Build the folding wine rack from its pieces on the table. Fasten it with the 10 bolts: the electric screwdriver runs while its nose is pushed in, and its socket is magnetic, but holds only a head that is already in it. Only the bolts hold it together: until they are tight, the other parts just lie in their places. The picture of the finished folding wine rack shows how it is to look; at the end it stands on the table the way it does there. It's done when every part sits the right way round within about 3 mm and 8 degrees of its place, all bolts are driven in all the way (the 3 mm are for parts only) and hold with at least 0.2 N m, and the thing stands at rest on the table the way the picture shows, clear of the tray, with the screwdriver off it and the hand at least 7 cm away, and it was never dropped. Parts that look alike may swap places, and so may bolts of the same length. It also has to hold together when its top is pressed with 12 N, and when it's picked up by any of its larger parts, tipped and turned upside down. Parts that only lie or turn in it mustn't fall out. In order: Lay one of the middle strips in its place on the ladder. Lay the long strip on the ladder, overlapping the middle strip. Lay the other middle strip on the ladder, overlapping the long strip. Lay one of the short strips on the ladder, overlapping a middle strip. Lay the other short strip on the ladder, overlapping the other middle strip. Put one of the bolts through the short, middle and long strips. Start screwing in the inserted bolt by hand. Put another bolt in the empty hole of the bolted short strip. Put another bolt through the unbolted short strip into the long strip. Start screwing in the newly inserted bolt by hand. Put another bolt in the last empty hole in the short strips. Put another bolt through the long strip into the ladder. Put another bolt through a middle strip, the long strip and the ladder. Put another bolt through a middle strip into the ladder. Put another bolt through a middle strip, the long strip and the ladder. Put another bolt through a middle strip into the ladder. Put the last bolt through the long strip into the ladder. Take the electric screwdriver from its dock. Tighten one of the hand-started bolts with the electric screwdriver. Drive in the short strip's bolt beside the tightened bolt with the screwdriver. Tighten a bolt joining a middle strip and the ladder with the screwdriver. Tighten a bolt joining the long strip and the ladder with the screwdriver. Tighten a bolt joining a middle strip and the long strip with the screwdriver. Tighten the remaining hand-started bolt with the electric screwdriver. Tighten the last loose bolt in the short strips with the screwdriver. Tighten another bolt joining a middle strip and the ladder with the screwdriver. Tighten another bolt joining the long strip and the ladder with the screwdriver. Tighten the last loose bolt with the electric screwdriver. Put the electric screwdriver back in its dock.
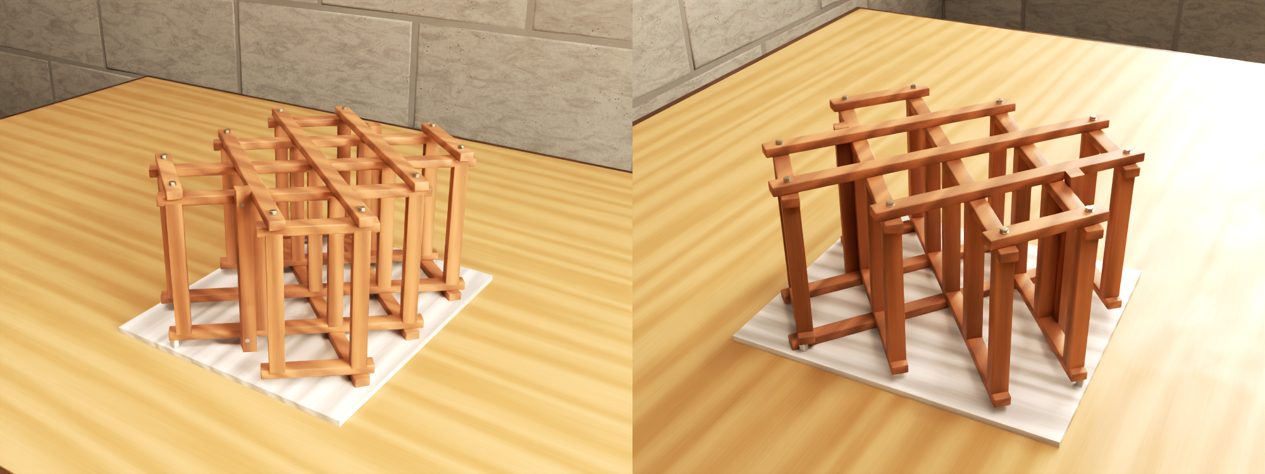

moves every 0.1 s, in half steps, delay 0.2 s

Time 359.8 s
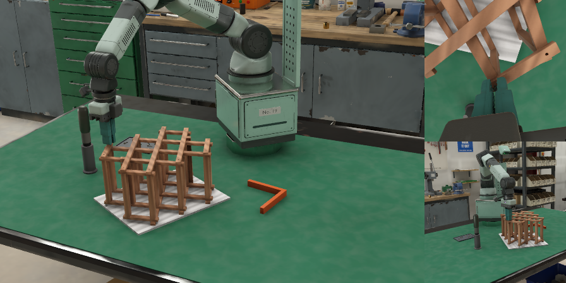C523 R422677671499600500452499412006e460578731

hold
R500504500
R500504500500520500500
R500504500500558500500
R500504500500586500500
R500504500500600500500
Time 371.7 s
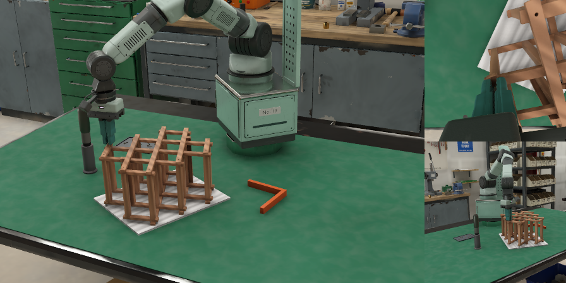C523 R422677671500600499596500472006e486578701

hold
hold
hold
hold
hold
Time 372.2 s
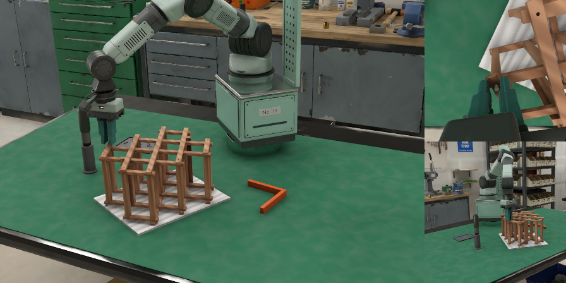C523 R422677671499600499596501472014e486578701

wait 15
R500500500500484500503
R500500500500446500500
R500498500500414500500
R500498500500398500500
R500500500500398500500
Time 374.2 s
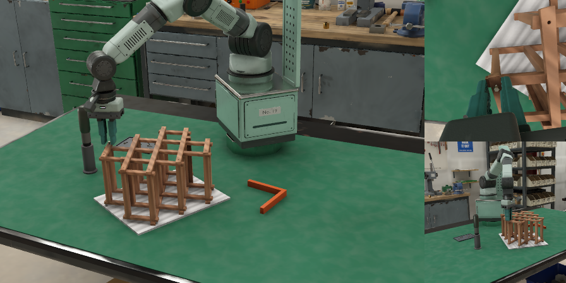C523 R422677671499600500600501496017e485577702

R500500500500396500500
R502500500500396500500
R500500500500398500500
R500500500500396500500
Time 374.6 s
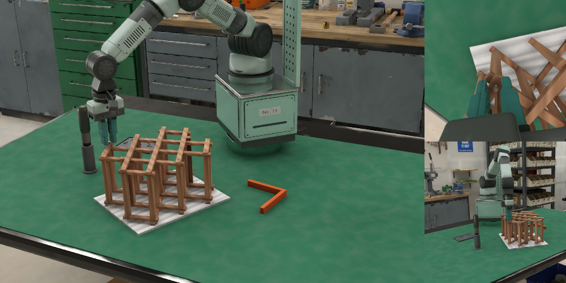C523 R422677671499600499576501564017e481575707

R500500500500398500500
R500500500500396500500
R500500500500396500500
R500498500500414500500
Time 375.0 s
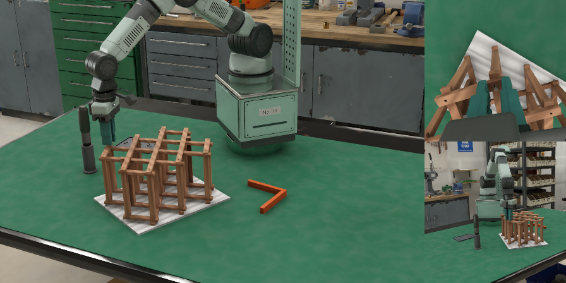C523 R422677671499600499511501599017e477574712

R500500500500452500500
hold
hold
R500500500500500500500
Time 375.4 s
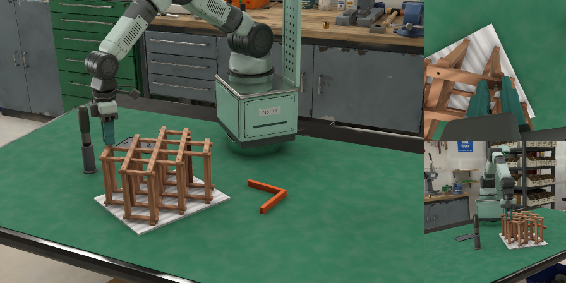C523 R422677671499600499463500593017e473574716

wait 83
R500494500
R500484500
R501478508501504496504
R504476524504510489500
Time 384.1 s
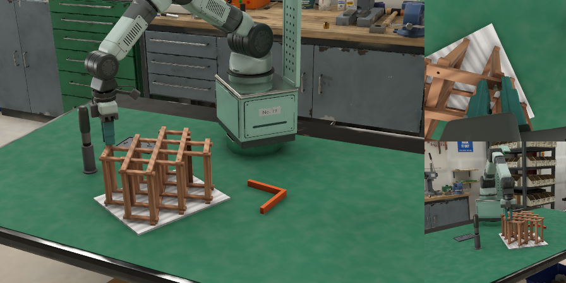C523 R422676671499600499463500593017e474573716

R504482548505516481505
R507496576506518475500
R509510598507522470507
R511516600507522472500
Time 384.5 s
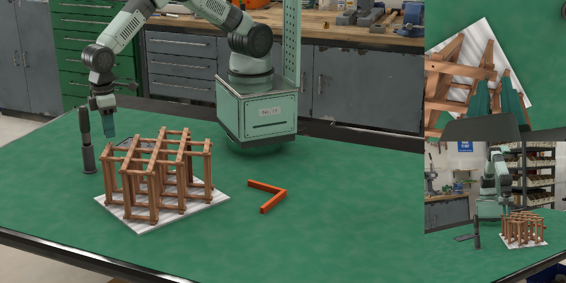C523 R422672676506600501469501595017e473572719

R513518601507522470508
R515520601505522471500
R518524604503524469500
R519524600501524469500
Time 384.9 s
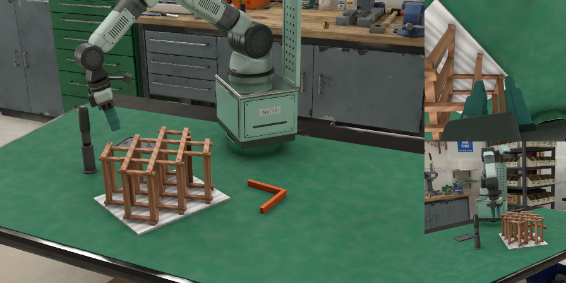C523 R425676699529596503486501599025e464573731

R521526598501524469500
R521528598501524469500
R523528596499522472500
R525530597497522470500
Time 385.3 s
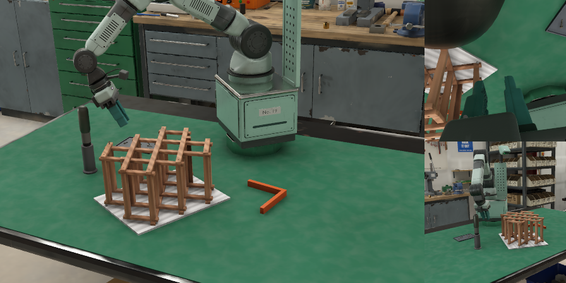C523 R429681720549587497504501600025e457577742

R526530595495522470500
R526532595495524470500
R527536587493522473500
R527544585493522471500
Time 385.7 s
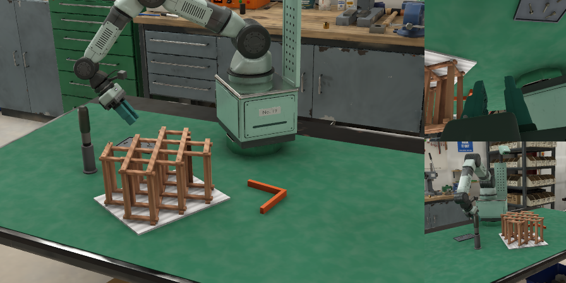C523 R434687740565574486520501598025e449585756

R524552571491522473500
R520570557492520477500
R514580534493516481500
R509580517495512485500
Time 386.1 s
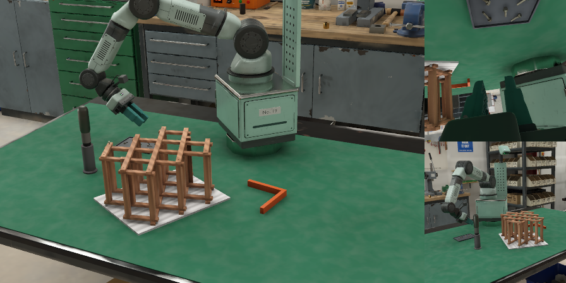C523 R438695755574561473534501594025e444595767

R503566506496508490500
R500546502
R498528500
hold
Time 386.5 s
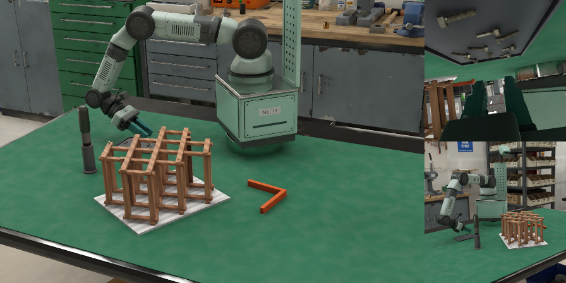C523 R440711760578551463543500590025e440614774

hold
hold
hold
hold
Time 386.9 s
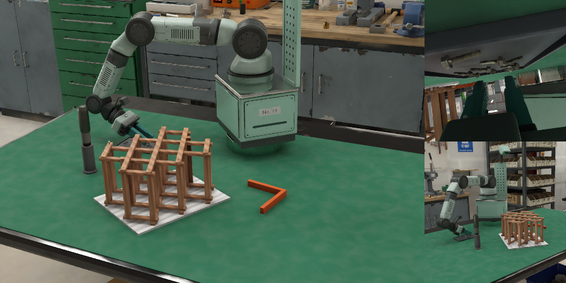C523 R440715760578551463543500590025e440617774

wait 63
R500502500500500500486
R500504500
R500508500500502500500
R498512500
R498512500
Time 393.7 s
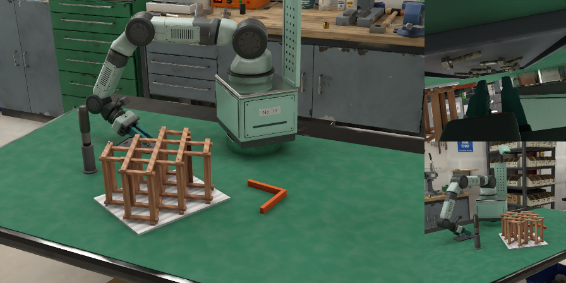C523 R440715760578551463543500590011e440618774

R500508500
R500506500
R500504500
hold
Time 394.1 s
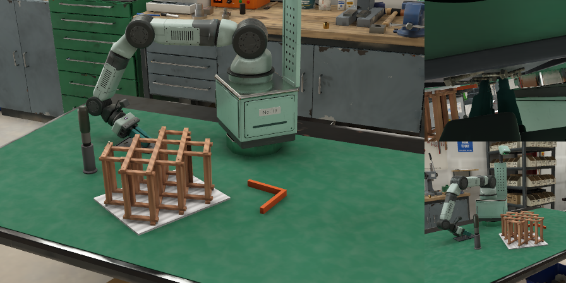C523 R440717760577551462544500590011e439620775

R500500500500500500489
hold
hold
hold
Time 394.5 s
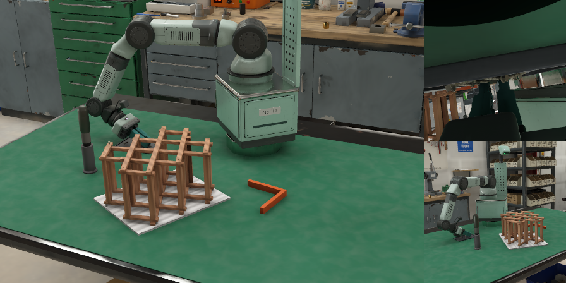C523 R440717760577551462544500590006e439620775

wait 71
R500494500
R500484500
R500464498503500504500
R498442498504498511500e510422498
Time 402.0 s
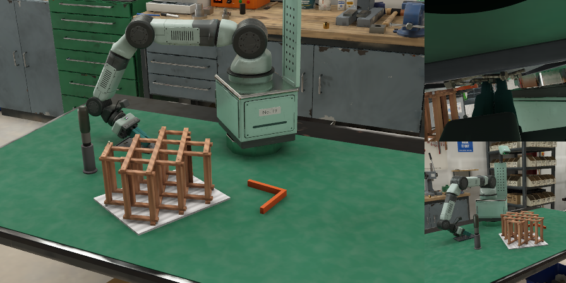C523 R440717760577551462544500590006e439620775

R494422489507498519500
R490410477510498525500
R482412456513496528500
R477426437514496532500
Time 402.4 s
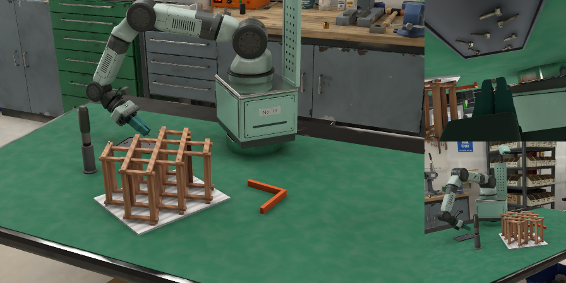C523 R439704759572560465543501590006e442605774

R474442417512496532500
R472458409512496532500
R473466403510496533500
R474466397510496535500
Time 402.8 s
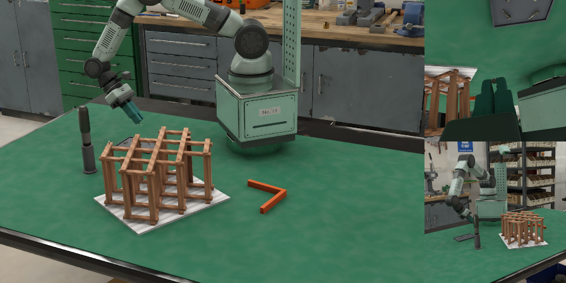C523 R434689742555579474540502592006e452579760

R474468397510496535500
R476470399510496535500
R480470394508496535500
R482472396508496535500
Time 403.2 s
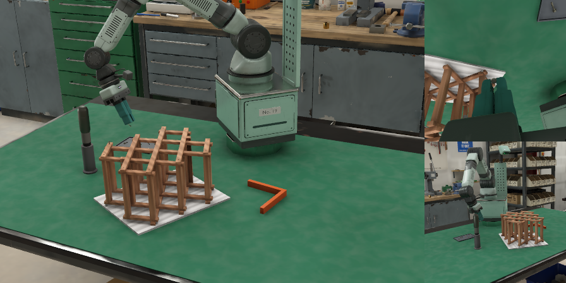C523 R429683724537591481537505593006e459570749

R482476398506494535500
R484476397506494534500
R486476395506496534500
R488476393506496535500
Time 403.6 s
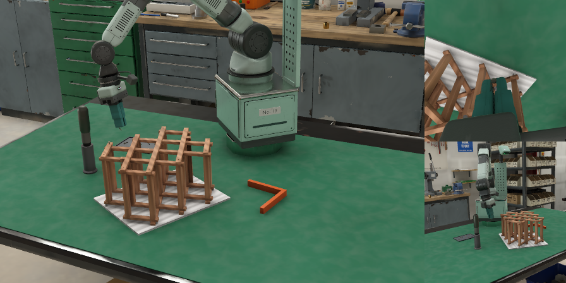C523 R425676699511599487531509595006e472563733

R490478392504494536500
R494480392504494536500
R495482391504494536500
R497482391504494536500
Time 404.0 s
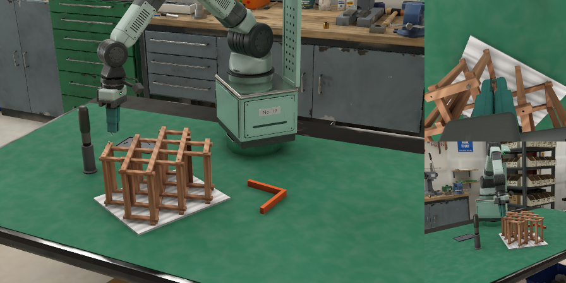C523 R423672677487599490525513596006e484563718

R498486405504494534500
R502492415503494532500
R500502443502496522500
R500514474500498510500
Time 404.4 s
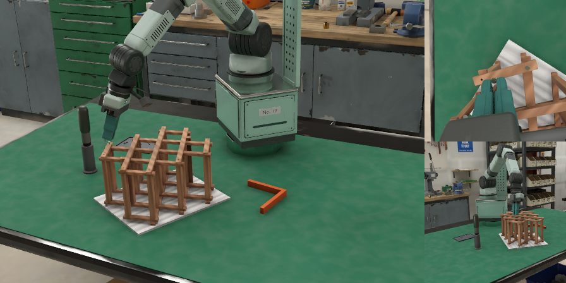C523 R423669656464593492517515597006e496568703

R497518496
hold
hold
R502500500
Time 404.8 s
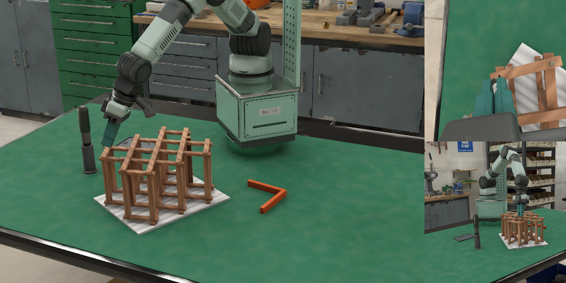C523 R423671652460591491515516597006e498571700

hold
R500500500
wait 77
R500502500500500502500
R500508500
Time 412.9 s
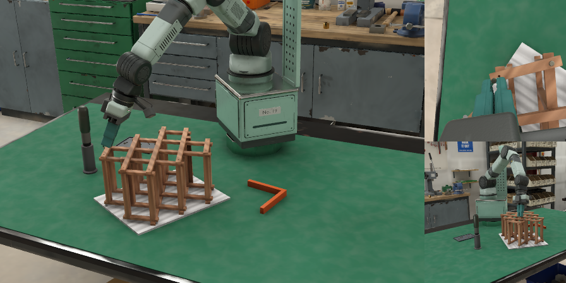C523 R423671653460591491515516597006e498571700

R500516500502500502500
R498520500502500502500
R498518500
R500512500
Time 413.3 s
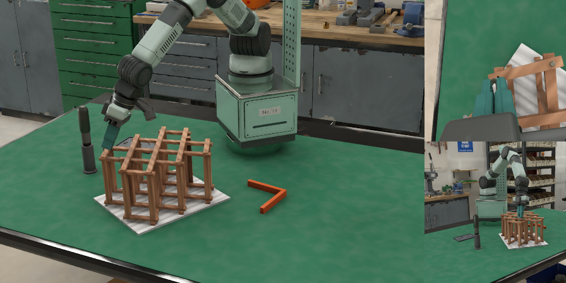C523 R423673653459591492515515598006e499572699

hold
hold
hold
hold
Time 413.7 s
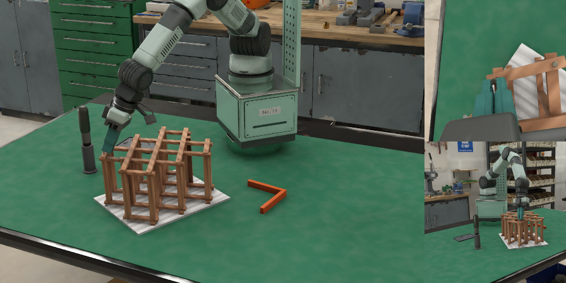C523 R423675653459591492515515598006e498573697

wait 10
R498500500
R498500500500502498500
R498500500499504496500
hold
hold
hold
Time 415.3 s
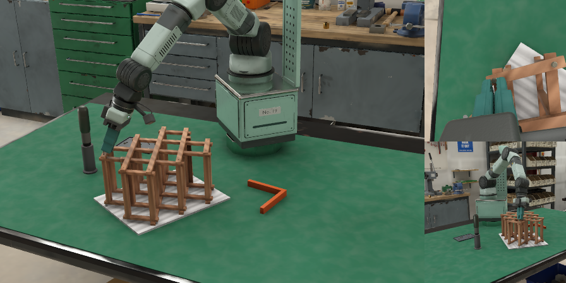C523 R423675653460591493517515597006e497573698

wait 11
R502500500500500502500
R502500500501500504500
hold
hold
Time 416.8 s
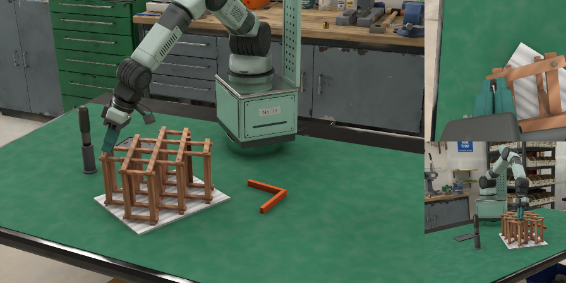C523 R423675652459591493517515597006e498573697

hold
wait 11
R500504500
R500506500
R500506500
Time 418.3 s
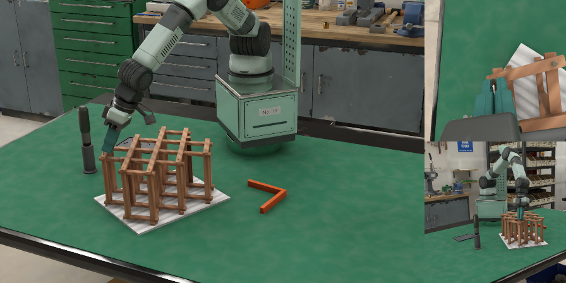C523 R423676653458591493517515597006e499574697

R500506500
R500508500
R500508500
hold
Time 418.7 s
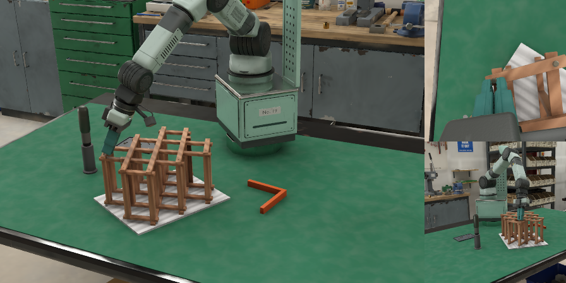C523 R423677652459591493517515597006e498575696

hold
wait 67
R500500500500500498500
R500500500499500496500
hold
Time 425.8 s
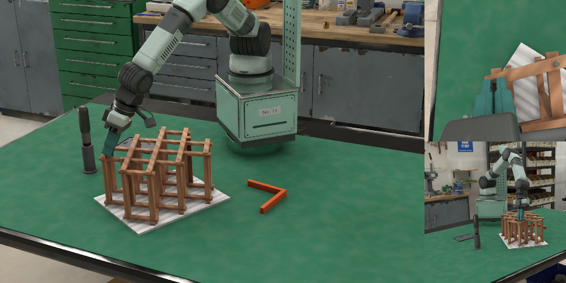C523 R423678652459591493517515597006e498575696

hold
hold
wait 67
R500500500500500500515
R500500500500500500510
